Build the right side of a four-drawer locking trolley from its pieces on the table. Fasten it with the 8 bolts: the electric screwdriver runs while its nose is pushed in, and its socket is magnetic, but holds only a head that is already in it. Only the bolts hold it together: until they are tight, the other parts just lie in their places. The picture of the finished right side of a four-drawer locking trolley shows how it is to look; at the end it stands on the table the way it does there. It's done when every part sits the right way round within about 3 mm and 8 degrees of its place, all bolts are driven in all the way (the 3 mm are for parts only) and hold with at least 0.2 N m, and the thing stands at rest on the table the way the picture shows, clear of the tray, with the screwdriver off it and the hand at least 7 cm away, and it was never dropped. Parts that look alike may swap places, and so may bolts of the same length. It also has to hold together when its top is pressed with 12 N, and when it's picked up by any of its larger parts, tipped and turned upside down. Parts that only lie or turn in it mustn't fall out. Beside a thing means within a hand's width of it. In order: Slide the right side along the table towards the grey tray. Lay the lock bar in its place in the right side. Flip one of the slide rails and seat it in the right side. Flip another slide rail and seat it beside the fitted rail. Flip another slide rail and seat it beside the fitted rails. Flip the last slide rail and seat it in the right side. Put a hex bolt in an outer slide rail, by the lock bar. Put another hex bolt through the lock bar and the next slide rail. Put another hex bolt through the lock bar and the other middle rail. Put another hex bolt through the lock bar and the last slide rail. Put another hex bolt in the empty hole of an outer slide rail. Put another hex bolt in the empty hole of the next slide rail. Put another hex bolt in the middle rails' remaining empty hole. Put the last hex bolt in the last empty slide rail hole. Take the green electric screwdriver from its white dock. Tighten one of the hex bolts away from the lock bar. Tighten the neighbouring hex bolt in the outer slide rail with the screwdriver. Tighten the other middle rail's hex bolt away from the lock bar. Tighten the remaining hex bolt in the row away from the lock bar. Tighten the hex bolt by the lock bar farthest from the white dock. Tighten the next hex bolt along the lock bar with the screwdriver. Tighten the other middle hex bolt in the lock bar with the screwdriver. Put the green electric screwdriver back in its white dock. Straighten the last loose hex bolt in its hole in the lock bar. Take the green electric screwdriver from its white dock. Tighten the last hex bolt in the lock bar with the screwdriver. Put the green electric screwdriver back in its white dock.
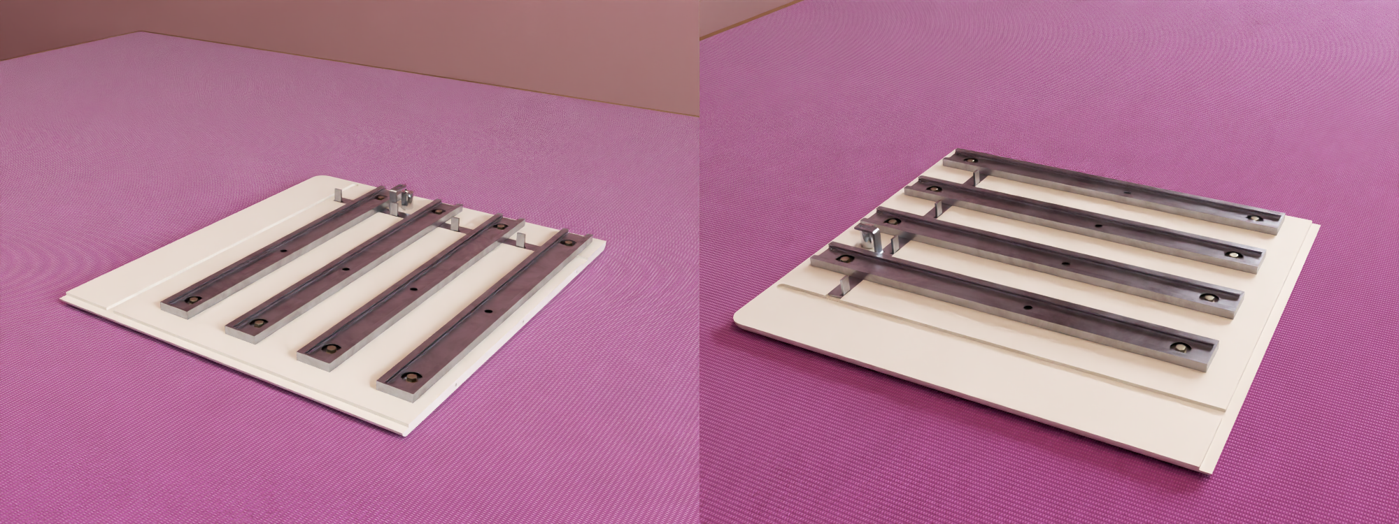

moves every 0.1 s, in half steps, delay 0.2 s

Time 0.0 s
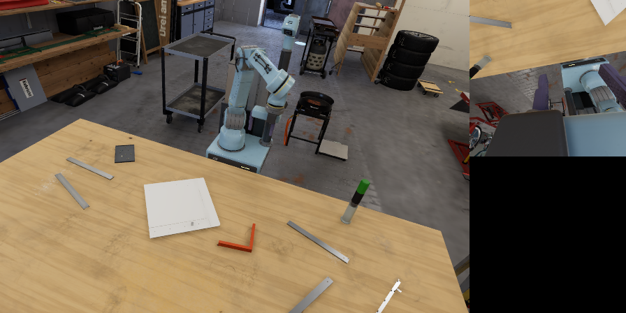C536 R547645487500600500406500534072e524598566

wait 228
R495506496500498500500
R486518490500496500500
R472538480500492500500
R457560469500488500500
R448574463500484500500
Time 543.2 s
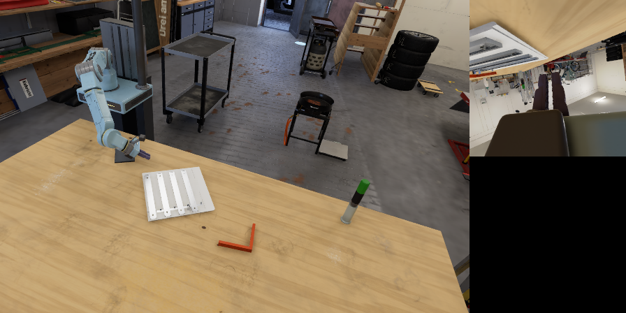C536 R421720532580554524472500596006e346645576

hold
hold
R500502500
hold
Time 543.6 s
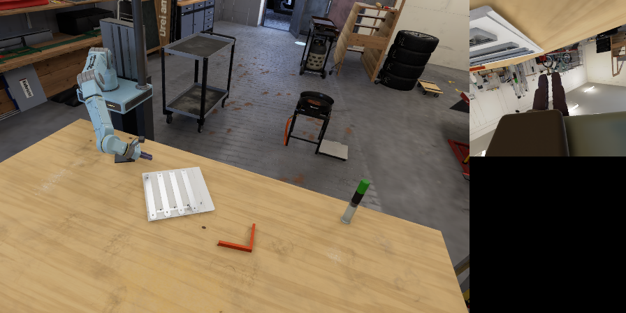C536 R423720531582549528467500595006e347650576

hold
B500507500
B500521500
B500536500
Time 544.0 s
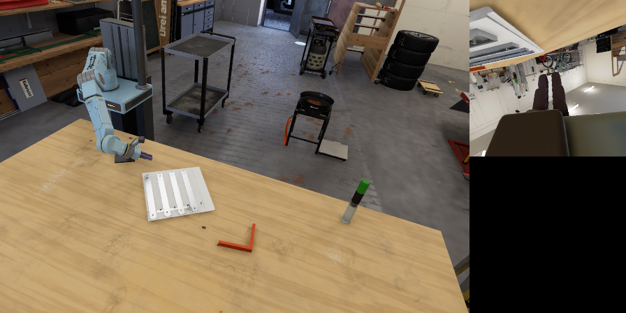C536 R423720531582549528468500595006e348650576

B500546500
B500549500
B500544499
B501532499
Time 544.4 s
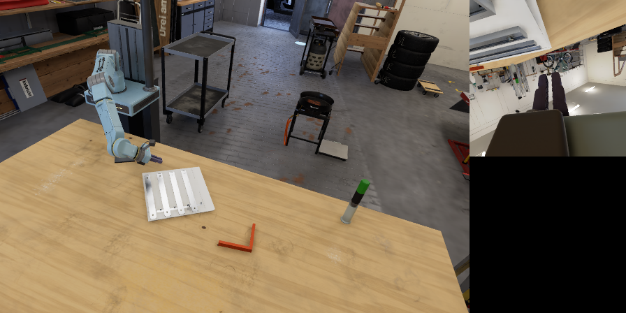C536 R441720525582549528468500595006e365650570

B500516500
hold
hold
hold
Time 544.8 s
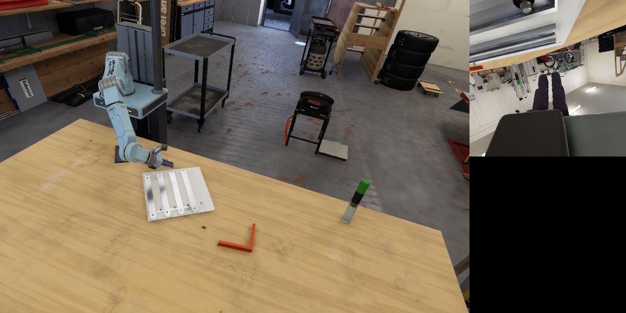C536 R450721522582549528468500595006e374651567

hold
hold
hold
hold
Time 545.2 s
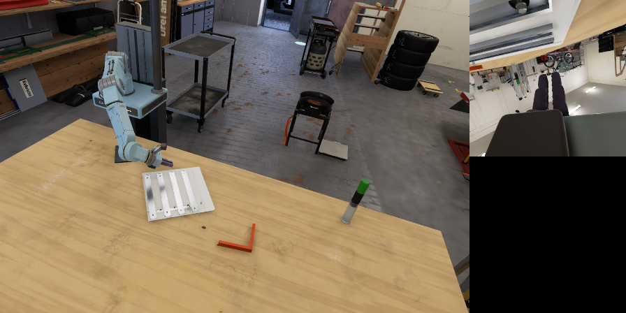C536 R449720522582549528468500595006e373650567

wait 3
R500504500
R500514500
R501524498
R502530499
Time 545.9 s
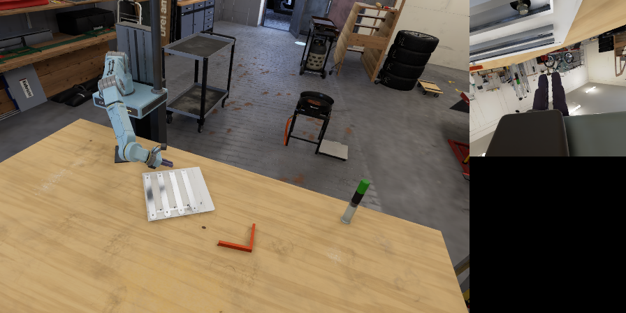C536 R449721522582549528468500595006e373652567

R502530499
R502530499
R502522499
R502512501
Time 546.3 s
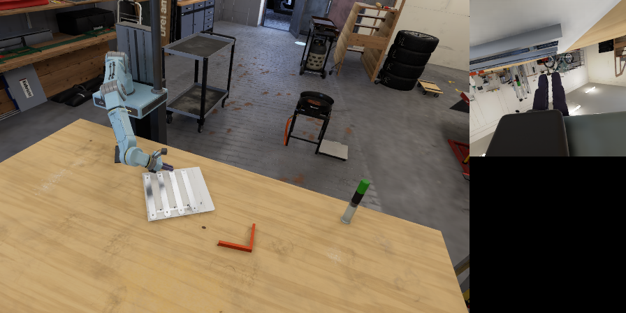C536 R449728521582549528468500595006e375658567

hold
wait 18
R500502500
R501510498
R502518499
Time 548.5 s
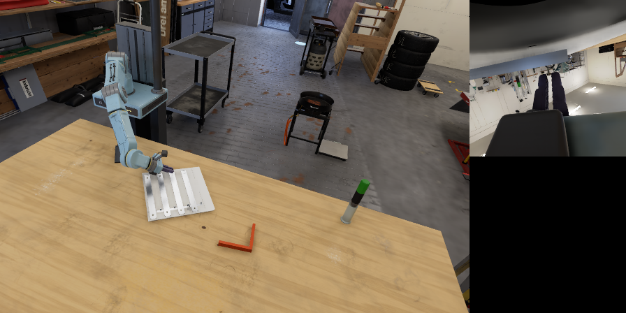C536 R450729521582549528468500595006e375660567

R500516500
R500508500
R501504498
R500504500
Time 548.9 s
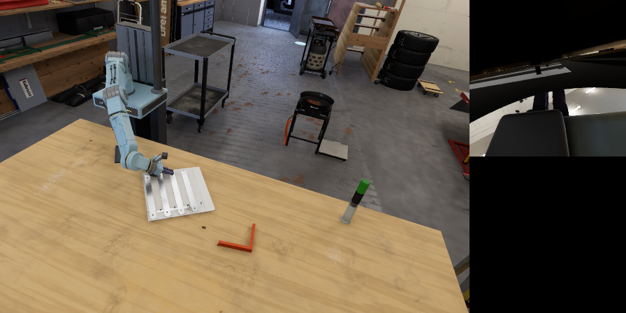C536 R450732521582549528468500595006e376663567

hold
hold
R501500498
hold
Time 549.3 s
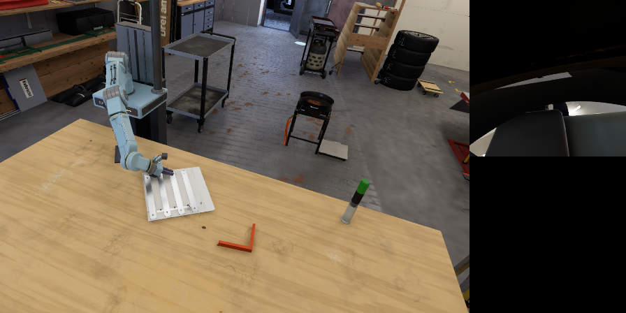C536 R450733521582549528468500595006e376664568

hold
hold
R499506502
R499510502
R502508501
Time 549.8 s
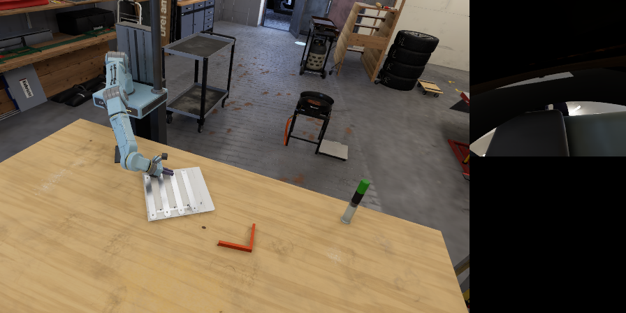C536 R450733521582549528468500595006e376664568

R504506501
R503504503
R501504504
R499502504
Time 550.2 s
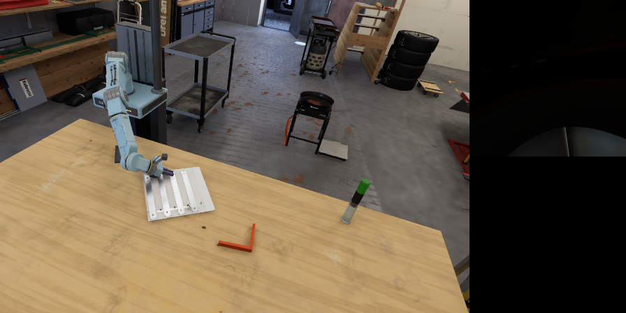C536 R450734521583549528468500595006e376665568

R497504503
R498504501
R496504499
hold
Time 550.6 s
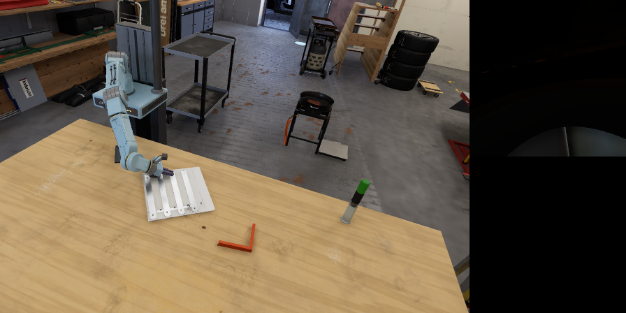C536 R450734521583549528468500595006e375665568

R499504498
R499502496
R501504496
hold
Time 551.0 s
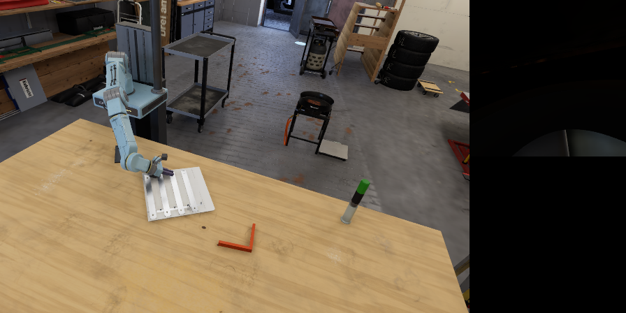C536 R450734521583549528468500595006e376665568

R502502499
R502502501
R501502502
hold
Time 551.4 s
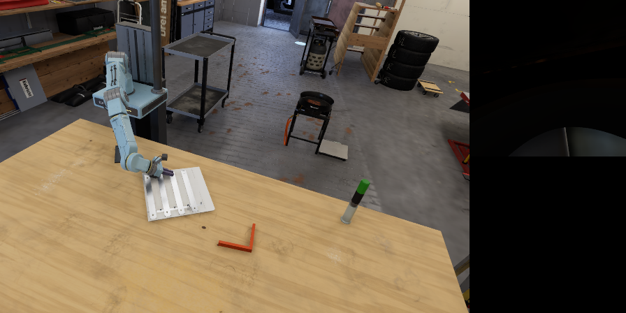C536 R450734521582549528468500595006e376665568

R501504504
R499504504
hold
R500502500
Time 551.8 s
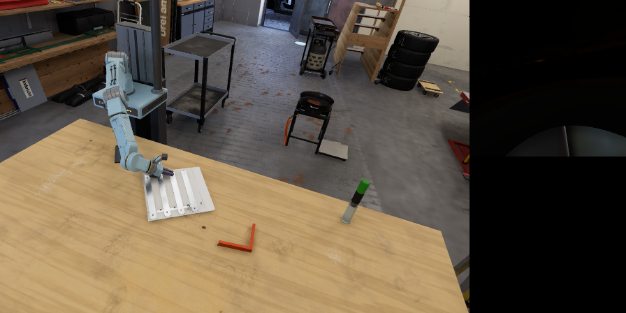C536 R450734521583549528468500595006e376665568

hold
hold
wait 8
R500502500500500500503
hold
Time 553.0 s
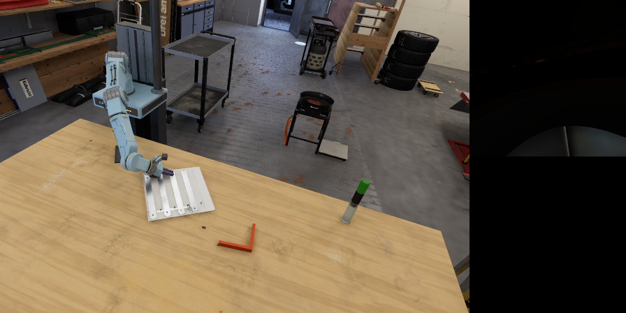C536 R450734521583549528468500595006e376665568

hold
hold
hold
hold
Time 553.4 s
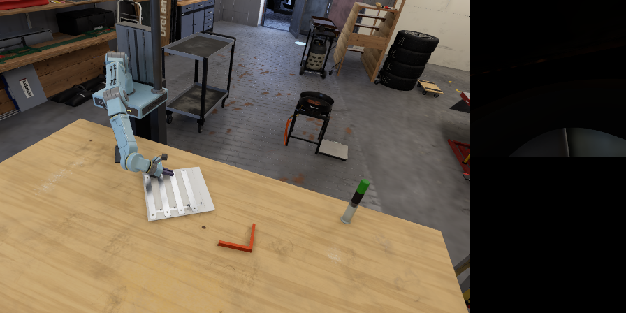C536 R450734521583549528468500595009e376665568

hold
hold
hold
R501502498500500500503
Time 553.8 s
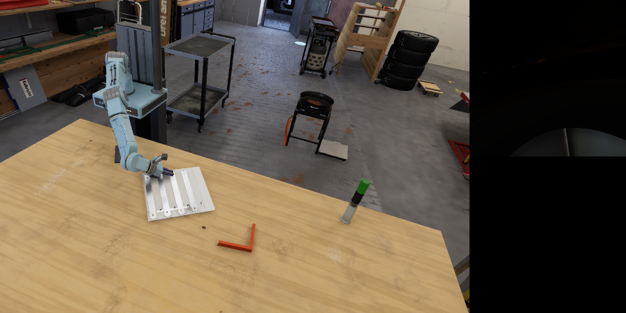C536 R450734521583549528468500595009e376665568

R501498498
R501492498
R501486498
R499486498499500502500
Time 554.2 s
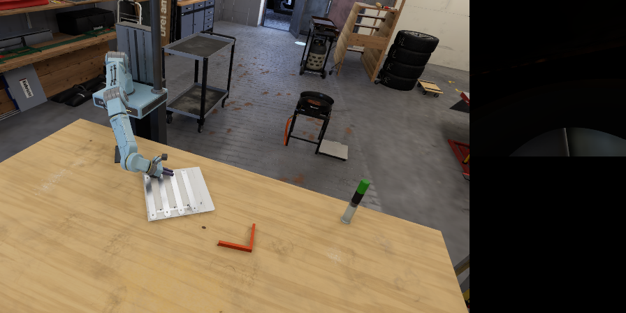C536 R450733521583549528468500595012e376665568

R495492496497500510500
R490496497493500519500
R485498496489500532500
R477500494486500542500
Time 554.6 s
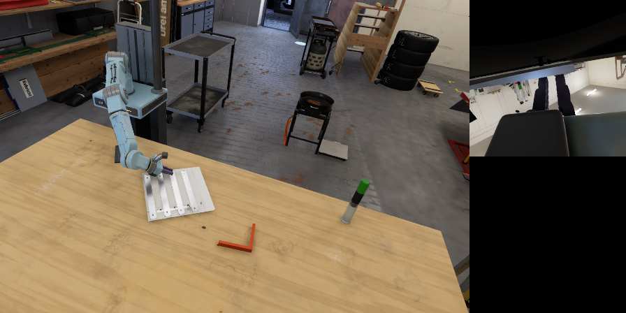C536 R449731520579555527468500595012e376659568

R471498492484500550500
R469496493483500553500
R467494493481500555500
R467494493481500555500
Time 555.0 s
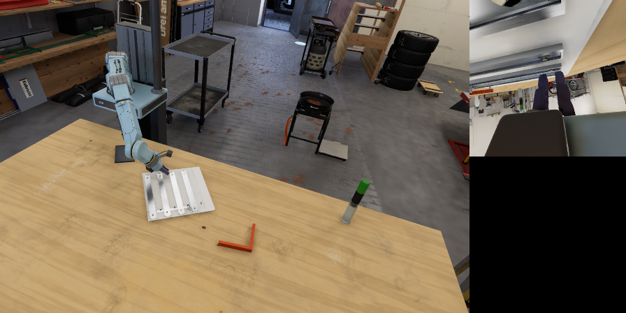C536 R443731519554582519468500595012e385645571

R469494491484500551500
R471494492485500548500
R477494494488500536500
R487496496491500525500
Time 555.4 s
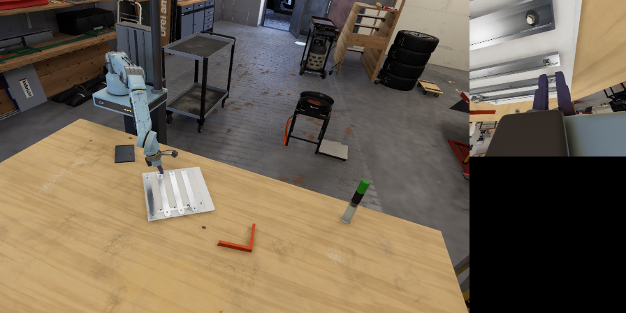C536 R436730517524597508468500595012e395639577

hold
R498500499
hold
hold
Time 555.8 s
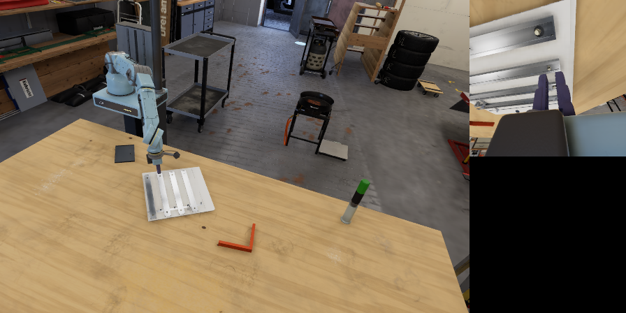C536 R434729516509600503468500595012e402638581

hold
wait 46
R499488502500496500500
R499476504499488502500
R499480512499470502500
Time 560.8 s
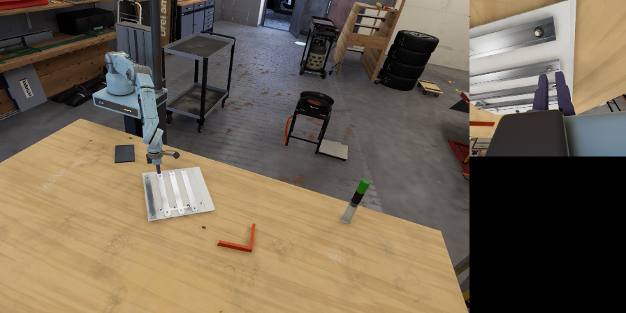C536 R434729517509600503467500595012e402637581

R497494520499452502500
R494504523499440502500
R496502524499436502500
R495502526499434502500
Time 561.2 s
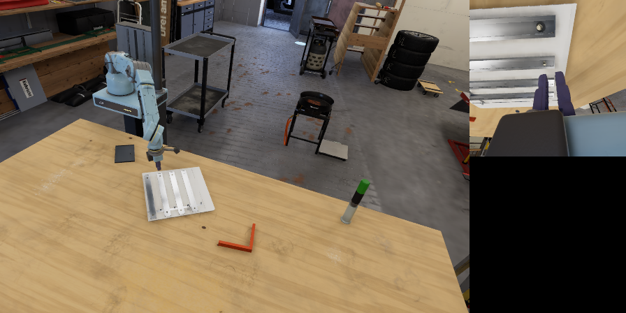C536 R433726520507600505443500582012e401633582

R494502528498434501500
R495502526498436501500
R495502526498434501500
R497504524498436501500
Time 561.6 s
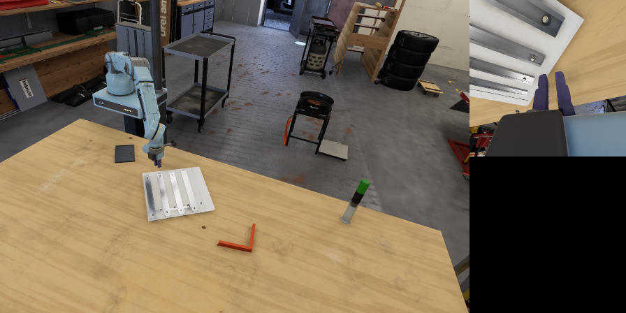C536 R432726525503600506410500544012e399628582

R497504524498434501500
R496504524498436501500
R496504524498434499500
R497502526498434499500
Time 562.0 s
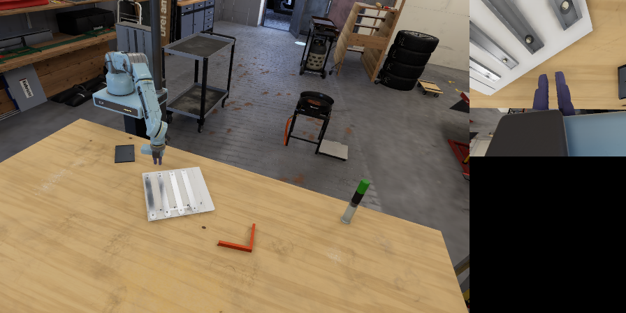C536 R431727531500600504400500496012e398624583

R495504526498434499500
R496504524498436499500
R496502524499436498500
R497502524499438498500
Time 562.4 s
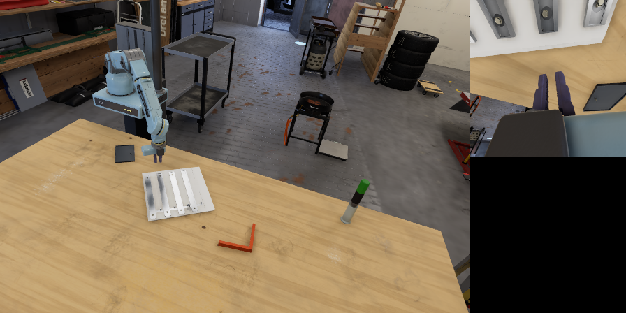C536 R430728536498600502415500447012e395620582

R497504524499442498500
R499502518499454498500
R499500512498468499500
R498500506500484500500
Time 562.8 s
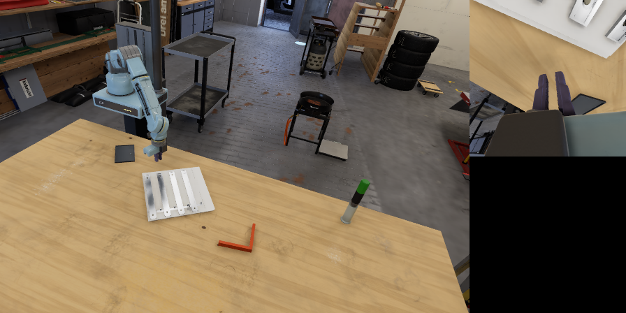C536 R430728541499600501443500418012e392618582

R499502502
hold
hold
hold
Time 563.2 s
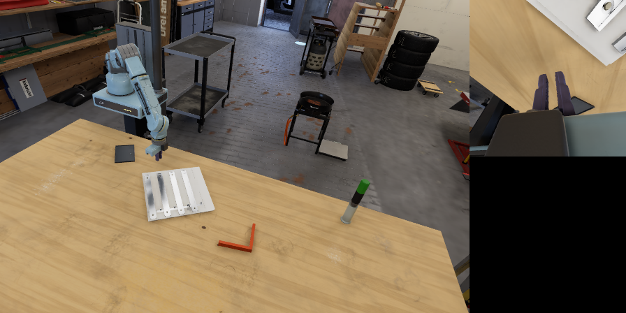C536 R430729542500600500456500410012e391617582

B500497500
B500488500
B500473500
R498498501 B500459499
